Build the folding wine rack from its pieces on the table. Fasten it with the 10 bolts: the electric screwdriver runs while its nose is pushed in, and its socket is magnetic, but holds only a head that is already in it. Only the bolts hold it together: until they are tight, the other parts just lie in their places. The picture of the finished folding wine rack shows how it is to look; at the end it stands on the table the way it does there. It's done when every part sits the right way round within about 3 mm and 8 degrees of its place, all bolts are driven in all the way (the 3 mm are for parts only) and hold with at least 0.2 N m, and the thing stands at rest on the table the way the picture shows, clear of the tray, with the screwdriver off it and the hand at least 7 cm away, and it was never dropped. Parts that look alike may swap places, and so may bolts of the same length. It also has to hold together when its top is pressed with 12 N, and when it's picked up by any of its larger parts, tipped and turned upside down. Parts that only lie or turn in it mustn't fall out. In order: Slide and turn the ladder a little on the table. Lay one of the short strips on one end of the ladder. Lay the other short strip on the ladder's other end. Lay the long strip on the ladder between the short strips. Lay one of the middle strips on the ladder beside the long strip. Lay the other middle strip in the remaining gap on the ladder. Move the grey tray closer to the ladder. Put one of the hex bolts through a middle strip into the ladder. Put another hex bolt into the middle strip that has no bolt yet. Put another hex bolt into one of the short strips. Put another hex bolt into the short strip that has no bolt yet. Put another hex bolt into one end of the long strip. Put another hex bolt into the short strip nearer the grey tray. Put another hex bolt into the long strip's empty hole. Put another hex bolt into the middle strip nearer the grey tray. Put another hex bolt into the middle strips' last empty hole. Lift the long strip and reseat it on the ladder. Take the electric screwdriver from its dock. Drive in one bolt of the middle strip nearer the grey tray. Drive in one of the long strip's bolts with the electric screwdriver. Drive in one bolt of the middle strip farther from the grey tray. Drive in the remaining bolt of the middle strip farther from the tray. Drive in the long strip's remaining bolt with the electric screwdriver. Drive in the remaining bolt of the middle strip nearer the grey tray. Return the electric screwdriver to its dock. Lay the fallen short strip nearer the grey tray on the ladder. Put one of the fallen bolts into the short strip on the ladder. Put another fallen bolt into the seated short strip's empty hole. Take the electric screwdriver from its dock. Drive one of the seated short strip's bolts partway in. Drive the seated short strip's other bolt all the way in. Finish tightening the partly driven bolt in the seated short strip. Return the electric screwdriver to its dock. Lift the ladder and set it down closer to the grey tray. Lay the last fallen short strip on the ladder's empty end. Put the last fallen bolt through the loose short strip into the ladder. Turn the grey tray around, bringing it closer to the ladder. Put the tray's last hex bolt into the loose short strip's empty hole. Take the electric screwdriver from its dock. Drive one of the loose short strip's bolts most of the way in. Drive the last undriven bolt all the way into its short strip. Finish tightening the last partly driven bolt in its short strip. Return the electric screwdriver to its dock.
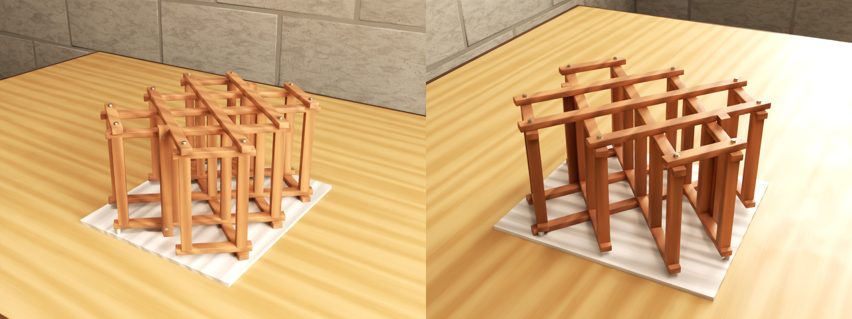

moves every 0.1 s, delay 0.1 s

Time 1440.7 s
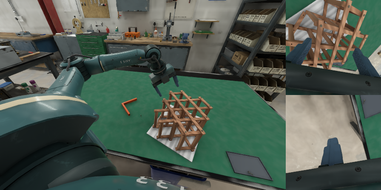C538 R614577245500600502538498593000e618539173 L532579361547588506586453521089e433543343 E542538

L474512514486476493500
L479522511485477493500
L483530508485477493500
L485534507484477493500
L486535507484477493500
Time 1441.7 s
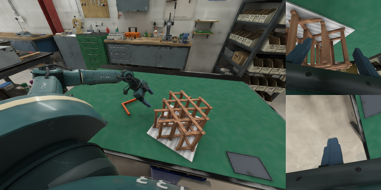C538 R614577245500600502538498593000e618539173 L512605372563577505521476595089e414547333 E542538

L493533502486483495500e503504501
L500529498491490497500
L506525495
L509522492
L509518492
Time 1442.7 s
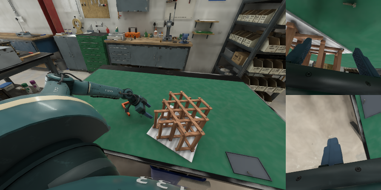C538 R613578245500600502538498593000e618540173 L512630371569572505493499600089e418554335 E542538

hold
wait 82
L502500499
L505500498
L511501497
L516502497
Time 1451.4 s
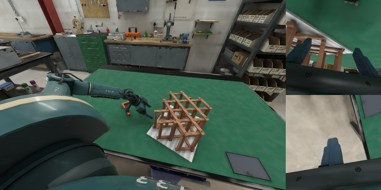C538 R614578245500600502538498593000e618540173 L513630370569573505493499600089e419554335 E542538

L519503496
L519503496
L518502497
L516502499
L514503499
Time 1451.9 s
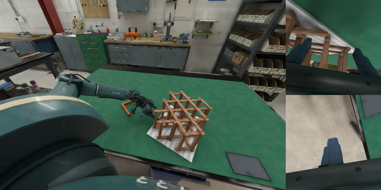C538 R613578245500600502538498593000e618540173 L523631368569572505493499600089e425557338 E542538

L514503500
L512503501
L510504500
L507505500
L506506500
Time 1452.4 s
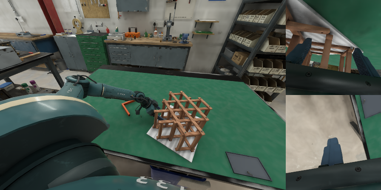C538 R613578245500600502538498593000e618540173 L529633368569572505493499600089e430559340 E542538

L505506500
L504505500
L503503500
hold
hold
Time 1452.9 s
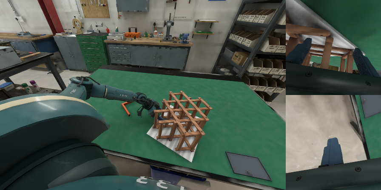C538 R613578245500600502538498593000e618540173 L531636368569572505493499600089e433561340 E542538

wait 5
L500501500
L501503501
L502505500
L502505500
L502505500
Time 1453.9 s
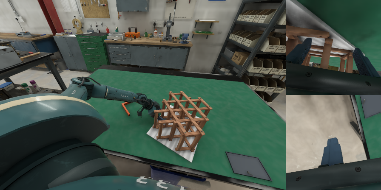C538 R613578245500600502538498593000e618540173 L532637368569572505493499600089e434562340 E542538

L500504500
hold
L497500500
L495500500
L494500499
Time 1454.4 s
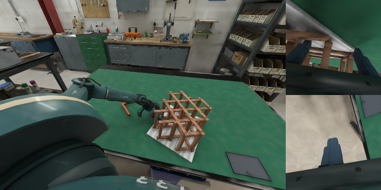C538 R613578245500600502538498593000e618540173 L531638368569572505493499600089e434563340 E542538

L494500499
L494500500
L493500500
L494500499
L495500499
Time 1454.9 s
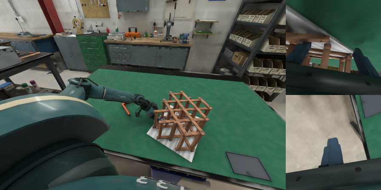C538 R614578245500600502538498593000e618540173 L528638368569572505493499600089e432562339 E542538

L494500499
L493500500
L494500500
L495500500
L495500499
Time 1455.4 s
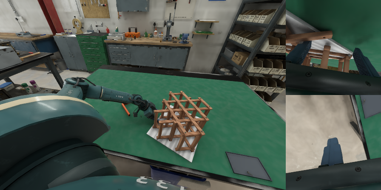C538 R614578245500600502538498593000e618540173 L525638368569572505493499600089e429561338 E542538

L494501499
L493501499500500501500
L500500500500500500500
L503501500
hold
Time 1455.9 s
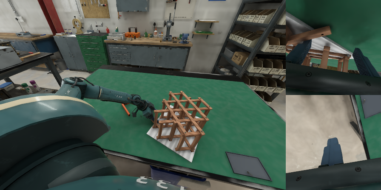C538 R614578245500600502538498593000e618540173 L524638368569572506492499600089e428561338 E542538

hold
L500499500
hold
L500500500500500501500
L500500500
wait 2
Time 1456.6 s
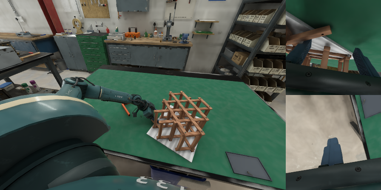C538 R613578245500600502538498593000e618540173 L524638368568573506493499600089e428561338 E542538

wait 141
L500499500
L500497500
L500494500
L499491500
L496489500
L492489499
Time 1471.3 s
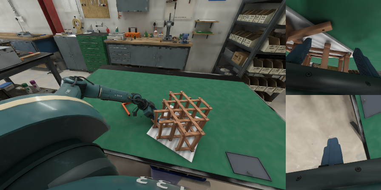C538 R613578245500600502538498593000e618540173 L524636368569573506493499600089e427560338 E542538

L486489499
L482490498500500500460
L481492499500500500460
L483495501500503501460
L486498502500514504460
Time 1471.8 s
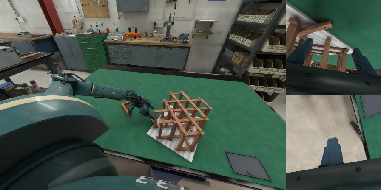C538 R614578245500600502538498593000e618540173 L517631367568573506492499600085e420555336 E542538

L489500501501526506464
L493501501501530505500
L495502502501529504500
L497502501500529503500
L498502499500529502500
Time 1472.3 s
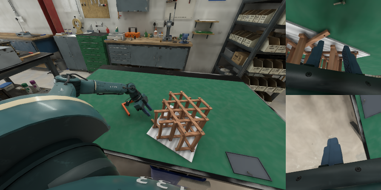C538 R614578245500600502538498593000e618540173 L511630369559578481533498594036e425557338 E542538

L500503496499528500500
L501504495498528499500
L502504494498526498500
L503502494498522498500
L502501496498515498500
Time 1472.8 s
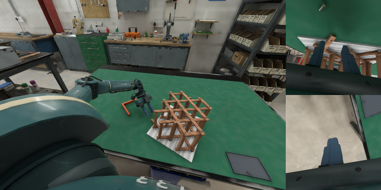C538 R613578245500600502538498593000e618540173 L511632367542577452575500566036e441563342 E542538

L501501498499508499500
L500501499499503500500
hold
L500500500500500500500
hold
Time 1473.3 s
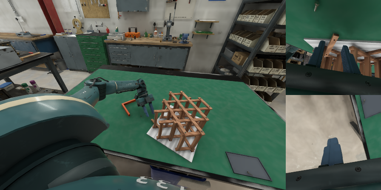C538 R614578245500600502538498593000e618540173 L511632366536575444584500554036e447565342 E542538

hold
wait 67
L500500500500500500503
L501501499
L502502498
L504504494500501500495
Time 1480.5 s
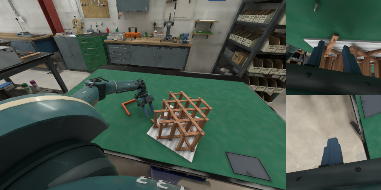C538 R613578245500600502538498593000e618540173 L511632366536575445584500554039e447565342 E542538

L505506492
L507508490500501499500
L507509490
L506509491
L504508494
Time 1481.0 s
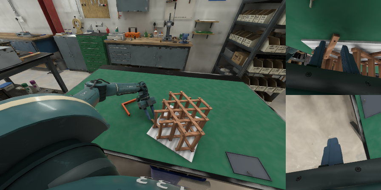C538 R614578245500600502538498593000e618540173 L514636361536575444585499553034e447567342 E542538

L503508496
L502507497
L501505498
L501503499
hold
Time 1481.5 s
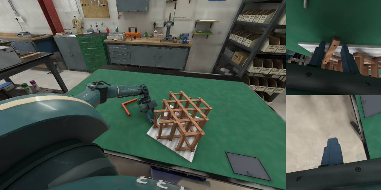C538 R613578245500600502538498593000e618540173 L516639359536575444585499553034e448568341 E542538

L500500500
hold
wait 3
L500500500500500500466
hold
hold
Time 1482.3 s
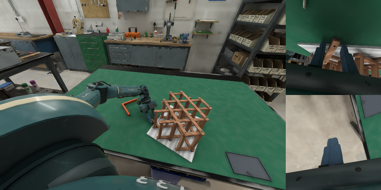C538 R613578245500600502538498593000e618540173 L516640359536575444585499553027e448568341 E542538

hold
hold
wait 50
L500500500
L500499500
L499497501
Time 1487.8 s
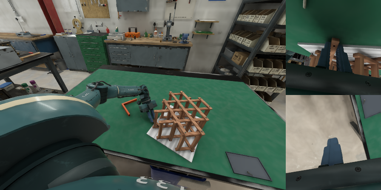C538 R613578245500600502538498593000e618540173 L516640359536575444585499553014e448568341 E542538

L498494503
L497492505
L496491507
L494492511
L491492515
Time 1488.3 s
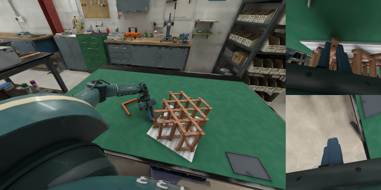C538 R613578245500600502538498593000e618540173 L515637361536575444585499553014e447567342 E542538

L490491516
L488490514
L484489512
L479487509
L475485507
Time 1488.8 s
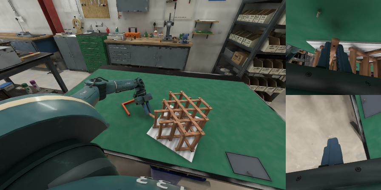C538 R613578245500600502538498593000e618540173 L507631369536575444585499553014e447565343 E542538

L475484504
L479486502
L486491501
L492496500
L497499500
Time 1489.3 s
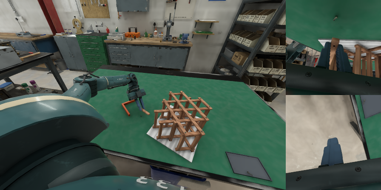C538 R614578245500600502538498593000e618540173 L497624371536575444585499553014e438560342 E542538

L499500500
hold
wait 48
R500500500500500500540
R498500502501501501540 L500496500500501499500
R496500505501503503540 L501491500500503497500
